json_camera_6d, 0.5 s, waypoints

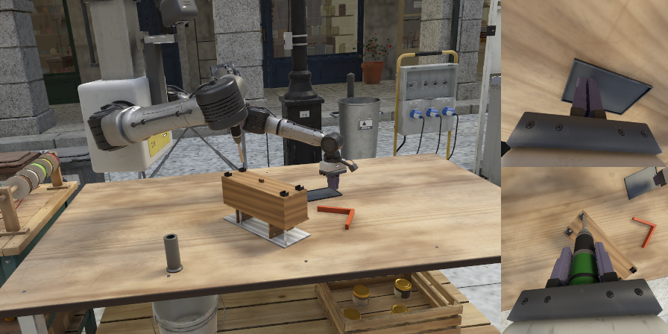R -54 -145 1373, 16 76 64, 98 -21 1, 33. L 326 73 1651, 7 95 29, -88 20 -43, 2. Base. Camera 629, -6 -95 -30
{"right": {"position": [-0.054, -0.145, 1.373], "rotation": [-0.147, -0.619, 0.772, 0.977, -0.213, 0.015], "gripper": 0.033}, "left": {"position": [0.326, 0.073, 1.651], "rotation": [0.473, 0.225, -0.852, -0.878, 0.201, -0.434], "gripper": 0.002}, "base": [0.000, 0.000, 0.000]}

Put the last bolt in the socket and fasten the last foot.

{"right": {"position": [-0.054, -0.146, 1.372], "rotation": [-0.147, -0.619, 0.771, 0.977, -0.215, 0.014], "gripper": 0.001}, "left": {"position": [0.253, 0.058, 1.665], "rotation": [0.825, 0.334, -0.457, -0.550, 0.282, -0.786], "gripper": 0.000}, "base": [0.000, 0.000, 0.000]}
